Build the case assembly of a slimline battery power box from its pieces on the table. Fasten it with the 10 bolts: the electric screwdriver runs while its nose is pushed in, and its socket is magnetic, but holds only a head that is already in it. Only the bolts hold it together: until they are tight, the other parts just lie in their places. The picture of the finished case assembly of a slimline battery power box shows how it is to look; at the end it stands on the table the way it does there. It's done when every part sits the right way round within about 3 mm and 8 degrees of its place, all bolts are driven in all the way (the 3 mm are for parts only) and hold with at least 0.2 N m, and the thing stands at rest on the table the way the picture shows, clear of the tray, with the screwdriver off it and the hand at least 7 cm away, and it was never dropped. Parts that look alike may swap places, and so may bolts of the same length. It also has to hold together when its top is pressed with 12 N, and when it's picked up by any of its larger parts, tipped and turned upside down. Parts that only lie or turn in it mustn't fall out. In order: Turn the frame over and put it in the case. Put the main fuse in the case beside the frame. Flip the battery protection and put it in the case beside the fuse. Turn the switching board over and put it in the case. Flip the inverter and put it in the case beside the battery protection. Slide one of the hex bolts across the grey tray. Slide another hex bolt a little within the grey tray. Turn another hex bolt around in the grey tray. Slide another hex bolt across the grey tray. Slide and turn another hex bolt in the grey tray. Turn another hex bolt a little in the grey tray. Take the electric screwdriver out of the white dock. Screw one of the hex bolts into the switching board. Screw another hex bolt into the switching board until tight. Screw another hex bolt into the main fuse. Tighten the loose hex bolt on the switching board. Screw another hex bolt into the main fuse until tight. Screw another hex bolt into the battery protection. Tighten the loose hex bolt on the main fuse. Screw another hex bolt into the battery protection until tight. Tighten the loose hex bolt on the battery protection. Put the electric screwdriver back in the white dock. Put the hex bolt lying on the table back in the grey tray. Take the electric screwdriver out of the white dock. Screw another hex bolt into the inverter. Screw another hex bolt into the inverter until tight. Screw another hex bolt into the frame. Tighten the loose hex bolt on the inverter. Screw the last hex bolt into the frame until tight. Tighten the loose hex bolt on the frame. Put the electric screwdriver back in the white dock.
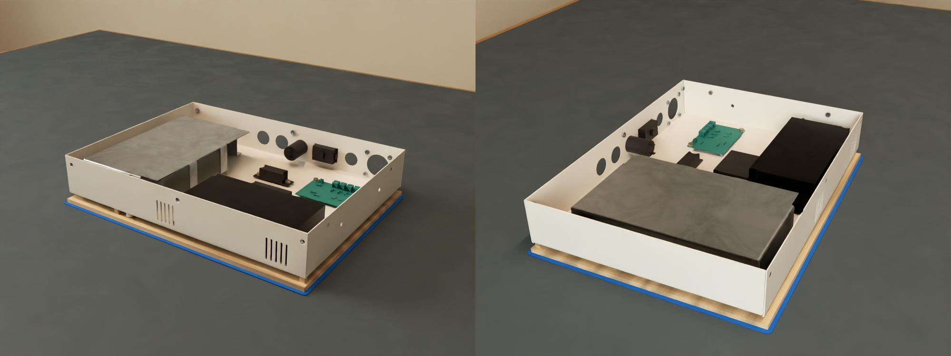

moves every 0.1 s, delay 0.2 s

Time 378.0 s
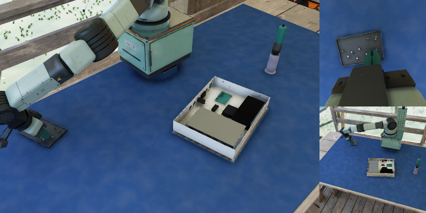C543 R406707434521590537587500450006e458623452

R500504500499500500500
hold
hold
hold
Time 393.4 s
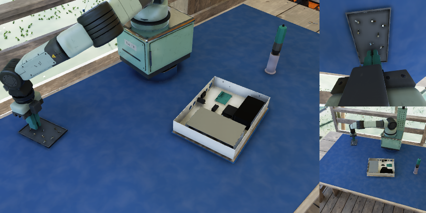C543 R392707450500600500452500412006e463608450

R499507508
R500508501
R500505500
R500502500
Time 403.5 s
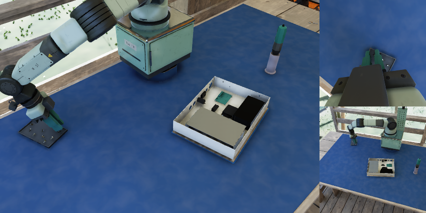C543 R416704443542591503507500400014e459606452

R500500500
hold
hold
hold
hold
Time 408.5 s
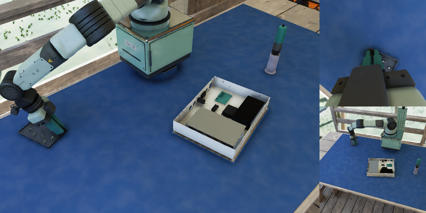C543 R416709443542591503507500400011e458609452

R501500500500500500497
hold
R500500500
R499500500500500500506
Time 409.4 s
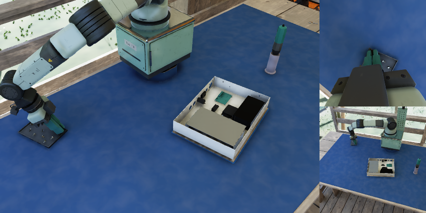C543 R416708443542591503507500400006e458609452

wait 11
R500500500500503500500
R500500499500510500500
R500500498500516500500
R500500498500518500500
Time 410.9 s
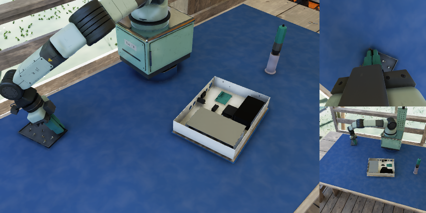C543 R416708443543590500500500400006e457608452

R499500498500519500500
R499500498500519500500
R499500498500518500500
R499500498500518500500
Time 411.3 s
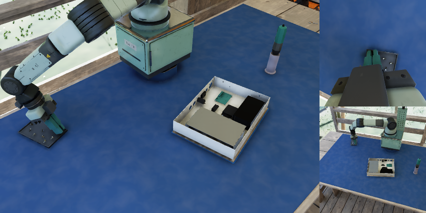C543 R416708442541590488473500404006e457606453

R500499498500518500500
R499499499500518500500
R499500499500518500500
R499500498500518500500e505496498
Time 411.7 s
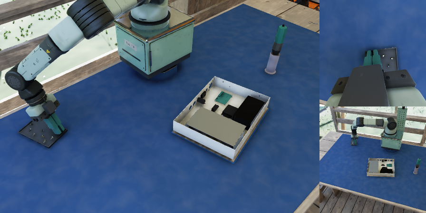C543 R416708441537590478448500414006e457603453

R499500498500518500500
R498500498500518501500
R498500499500515501500
R500502499500508500500
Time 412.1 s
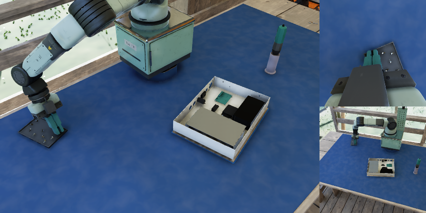C543 R415708441529591469427500431006e459601453

hold
R500502500
hold
hold
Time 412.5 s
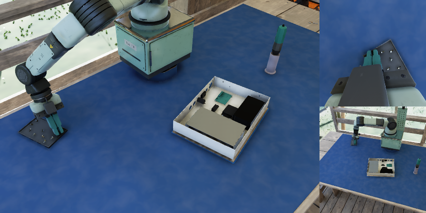C543 R415709440527591467423500437006e459601453

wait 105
R500500500500500500514
R500500500500500500508
hold
hold
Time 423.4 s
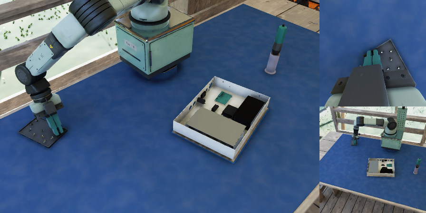C543 R415709440527591467423500436011e459601453

R501498500
R503488499
R506477498500499500540
R517471493499498499540
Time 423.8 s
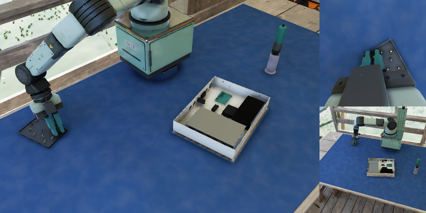C543 R415708440527591467423500436014e460599453

R530470488498496498540
R542479484498496498540
R551488482498496498540e538482495
R555495482499496498540
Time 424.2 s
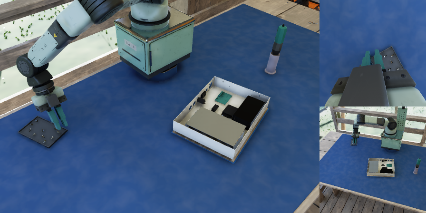C543 R424696437529589466425500434014e470588452

R554496484499496498534
R555496486498496498500
R554497489498496498500
R555497491498496498500e535489503
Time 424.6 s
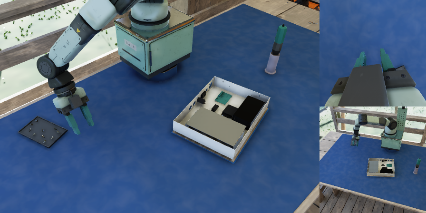C543 R447694430534588466429500430056e485582451

R556496493498496498500
R556495495499496498500
R556494497499496498500
R557494500498496498500
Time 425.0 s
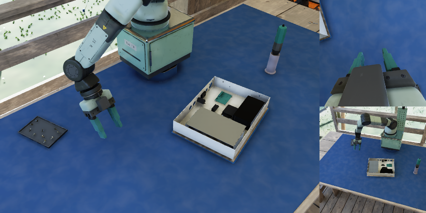C543 R471692426538586466433500426056e500576453

R556495503498496498500e533488512
R555494506499496498500
R556494508499496498500
R556494510498496498500e531489517
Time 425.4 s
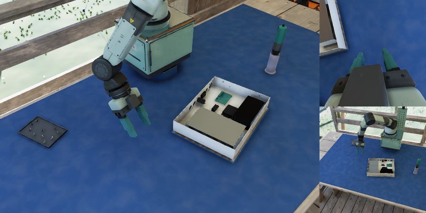C543 R495690426542584466438500422056e514571458

R556496513499496498500
R556496515499496497500
R555497517499496497500e530493519
R552496518498497498500
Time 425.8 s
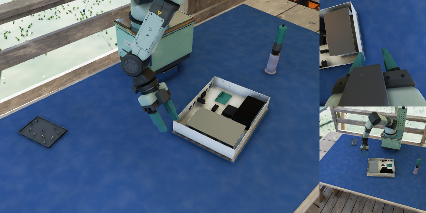C543 R519688431546582467442500419056e527566466

R552496519498496498500
R550496522499496498500
R550496526499496498500e527494525
R550495529499496498500
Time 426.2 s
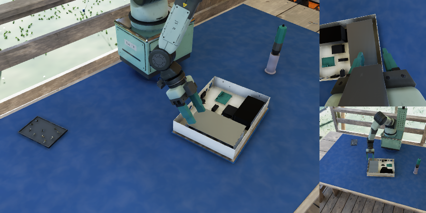C543 R541686439551580468447500415056e538563475

R549495532499496497500
R548496534499496497500
R545497535499496498500e525497532
R543497535498496498500
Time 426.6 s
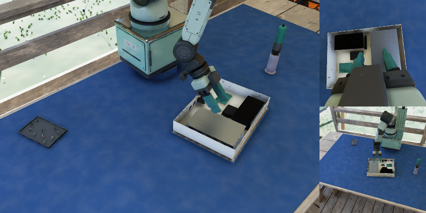C543 R562684452555578470451500413056e549560487

R541496536498497497500
R540496538499496497500
R538496539499496498500
R537496542499496498500e515497538
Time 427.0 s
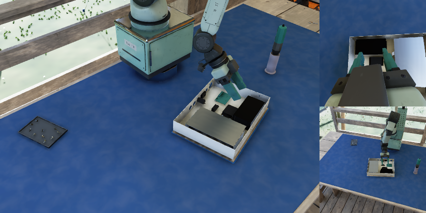C543 R580683467559575471456500410056e558559501

R536496545499496498500
R533495547499496497500
R531495549499496497500
R529495549499496498500
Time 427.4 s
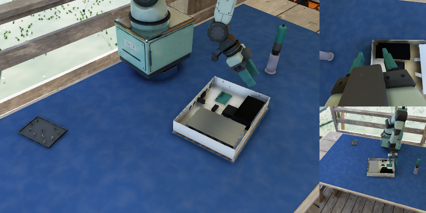C543 R595681485563573473461500408056e563558517

R527495550500496498500e504498542
R525496551500496498500
R524497553499496497500
R521497552499497497500
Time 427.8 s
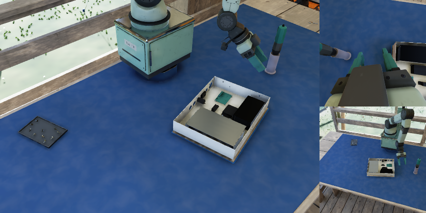C543 R607679506567571477467500406056e565557535

R520497553499496498500
R518497546499496498500
R517499539500497498500
R517503521
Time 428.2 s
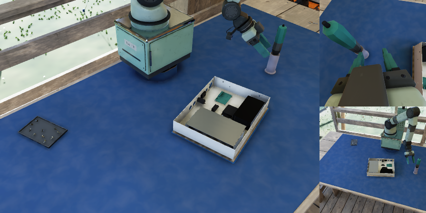C543 R616678528570568479472500404056e564557550

R518507505
R511506497
R504502498
hold
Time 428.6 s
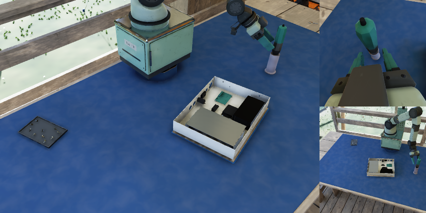C543 R623679535571567480473500404056e566560553

hold
R500500500
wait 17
R502501500
R507504498
R511506497
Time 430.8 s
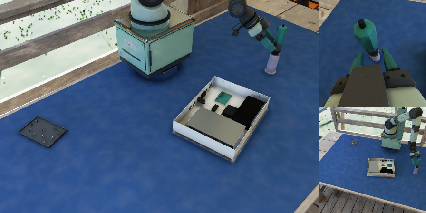C543 R624680535572567481473500404056e566560553

R513506497
R512506497
R510505497
R506503498
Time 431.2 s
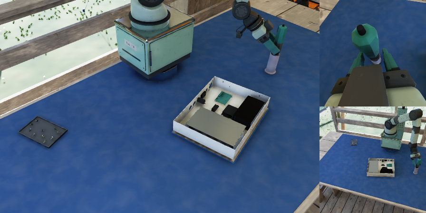C543 R629682534572567481473500404056e569564552

R503501499
hold
hold
R500500500499499500460
